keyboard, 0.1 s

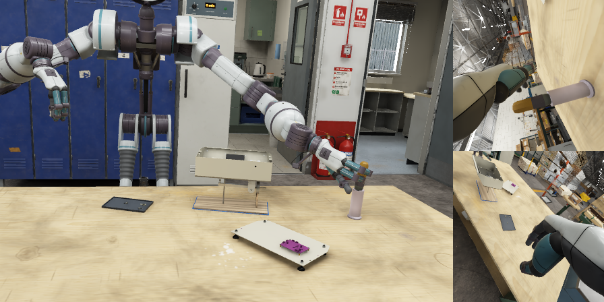R -592 258 1443, 0 100 0, 64 0 -77, 47, tips 21 24 153, 30 91 155, 6 92 154. L 482 372 1304, 93 36 4, -6 7 100, 0, tips 84 -118 99, 33 -101 129, 7 -105 137. Base. Camera 532, 2 24 97, 100 -6 0

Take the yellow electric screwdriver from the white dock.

R> x1
